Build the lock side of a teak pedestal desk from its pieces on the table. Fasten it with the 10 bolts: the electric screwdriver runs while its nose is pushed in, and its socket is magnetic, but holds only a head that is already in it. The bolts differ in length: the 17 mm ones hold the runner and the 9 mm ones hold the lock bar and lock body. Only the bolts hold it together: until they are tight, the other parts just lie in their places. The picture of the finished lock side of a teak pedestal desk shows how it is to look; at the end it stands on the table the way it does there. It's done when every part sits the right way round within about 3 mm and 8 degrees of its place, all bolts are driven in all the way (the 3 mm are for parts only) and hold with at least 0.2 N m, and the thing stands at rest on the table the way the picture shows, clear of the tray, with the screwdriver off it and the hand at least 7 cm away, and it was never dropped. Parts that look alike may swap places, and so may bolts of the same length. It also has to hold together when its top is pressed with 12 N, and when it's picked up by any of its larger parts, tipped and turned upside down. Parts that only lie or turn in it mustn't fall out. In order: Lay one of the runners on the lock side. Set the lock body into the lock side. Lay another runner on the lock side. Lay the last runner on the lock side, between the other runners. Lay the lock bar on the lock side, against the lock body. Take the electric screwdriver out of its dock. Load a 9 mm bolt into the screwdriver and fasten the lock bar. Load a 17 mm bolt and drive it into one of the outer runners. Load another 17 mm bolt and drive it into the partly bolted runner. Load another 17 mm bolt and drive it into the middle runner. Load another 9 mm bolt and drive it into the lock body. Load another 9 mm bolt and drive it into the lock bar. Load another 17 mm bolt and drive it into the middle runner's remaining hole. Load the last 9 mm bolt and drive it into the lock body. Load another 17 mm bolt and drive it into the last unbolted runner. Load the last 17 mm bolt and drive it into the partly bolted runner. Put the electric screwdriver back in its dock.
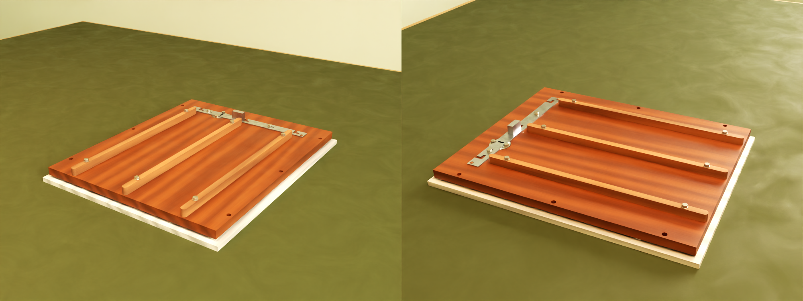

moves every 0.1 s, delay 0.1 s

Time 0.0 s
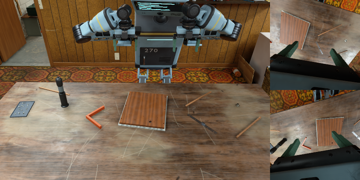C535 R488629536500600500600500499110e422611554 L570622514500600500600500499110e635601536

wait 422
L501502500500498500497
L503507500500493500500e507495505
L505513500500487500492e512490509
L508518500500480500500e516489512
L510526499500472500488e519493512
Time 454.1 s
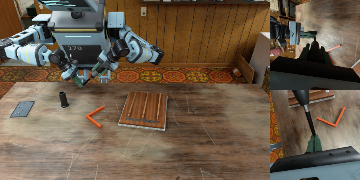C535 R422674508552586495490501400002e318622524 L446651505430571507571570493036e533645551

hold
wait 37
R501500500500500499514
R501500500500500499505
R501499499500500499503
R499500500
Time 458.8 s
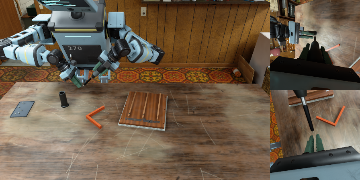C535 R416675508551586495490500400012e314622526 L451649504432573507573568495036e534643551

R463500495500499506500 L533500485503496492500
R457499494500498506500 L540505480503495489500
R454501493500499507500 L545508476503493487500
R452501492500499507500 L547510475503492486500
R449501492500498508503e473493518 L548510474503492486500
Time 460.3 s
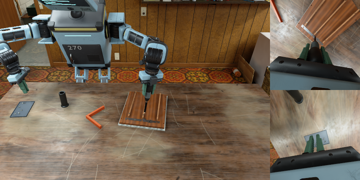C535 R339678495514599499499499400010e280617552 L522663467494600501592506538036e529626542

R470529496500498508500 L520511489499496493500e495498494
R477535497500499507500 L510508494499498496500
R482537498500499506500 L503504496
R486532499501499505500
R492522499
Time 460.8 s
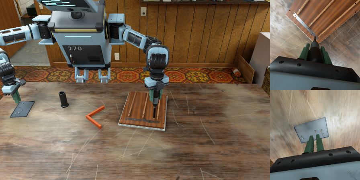C535 R327696493502600500502500400010e280622552 L528667464500600500591500541036e527626540

R496514499500500501500
R498508500
hold
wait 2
R500500500
hold
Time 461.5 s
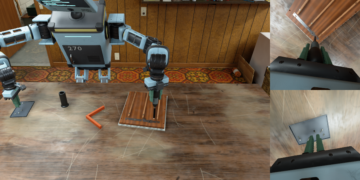C535 R326700493501600500502500400010e280624551 L528667464500600500591500541036e527626540

hold
hold
hold
hold
hold
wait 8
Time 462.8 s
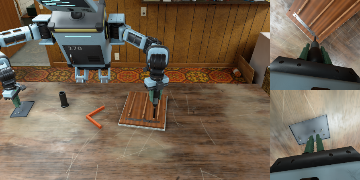C535 R326700493501600500502500400010e280624551 L528667464500600500591500541036e527626540

hold
hold
hold
hold
hold
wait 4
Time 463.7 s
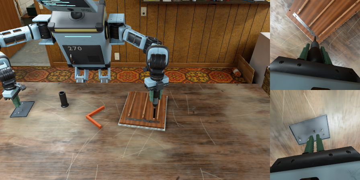C535 R326700493501600500502500400010e280624551 L528667464500600500591500541036e527626540

hold
hold
hold
hold
hold
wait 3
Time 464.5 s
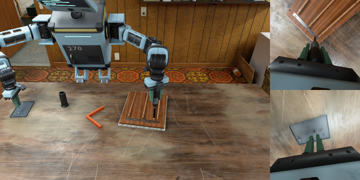C535 R326700493501600500502500400010e280624551 L528667464500600500591500541036e527626540

hold
hold
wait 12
R500501500
R500504500 L500500500
R500506500 L500501500
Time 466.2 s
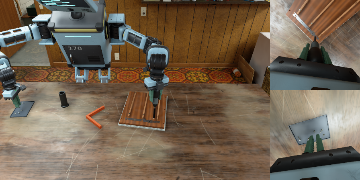C535 R326701493501600500502500400010e280624551 L528667464500600500591500541036e527626540

R500507500 L500501500
R500506501 L500501500
R500506501 L500501500
R499506500 L500501500
R499506500
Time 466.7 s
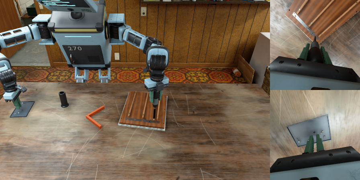C535 R326704493501600500502500400010e280625551 L528668464500600500591500541036e527626540

R500505500 L500501500
R500505501500501501500 L500501500
R500506501 L500502500
R500506500 L500502500
R499506500 L500503500
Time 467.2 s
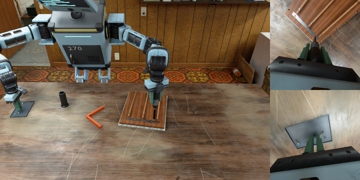C535 R326707493500600500501500400010e281627550 L528670464500600500591500541036e527627540

R499505500 L500504500
R500505500 L500504500
R500504500 L500502500
L500501500
L500500499
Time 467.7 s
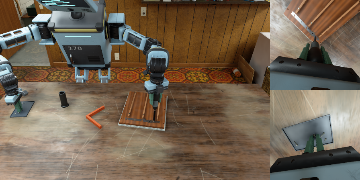C535 R326709493500600500501500400010e281628550 L528672464500600500591500541036e527628540

hold
L501499500
hold
L500499501
L498499501
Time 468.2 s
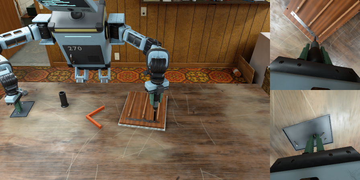C535 R326709493500600500501500400010e281628550 L528672464500600500591500541036e527628540

hold
L499500500
L500500498
hold
L501499500
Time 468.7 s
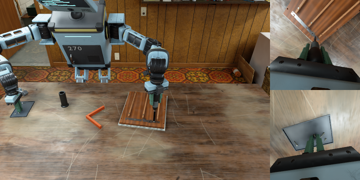C535 R326709493500600500501500400010e281628550 L528672463500600500591500541036e527628540

L501499501
L500499502
hold
L499499500
hold
L499499499
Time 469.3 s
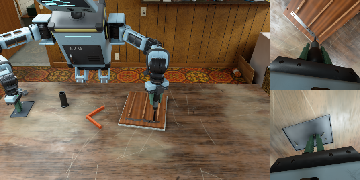C535 R326709493500600500501500400010e281628550 L528672464500600500591500541036e527628540

hold
L500500500
hold
hold
hold
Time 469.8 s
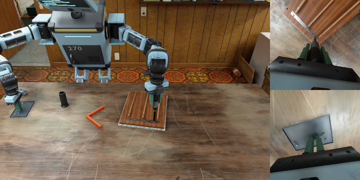C535 R326709493500600500501500400010e281628550 L528673464500600500591500541036e527628540

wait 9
R499501500500500500490
hold
hold
hold
hold
hold
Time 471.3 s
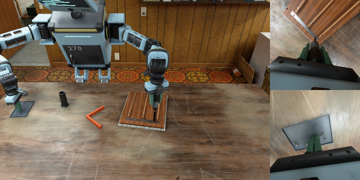C535 R325709493500600500501500400002e281628550 L528673464500600500591500541036e527628540

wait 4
L500500500
L500503500
L500505500
L500506500
L500507500
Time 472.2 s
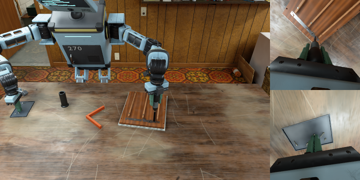C535 R325709493500600500501500400002e281628550 L528673464500600500591500541036e527629540

L500506500
L500506500
L500507500
hold
L500507500
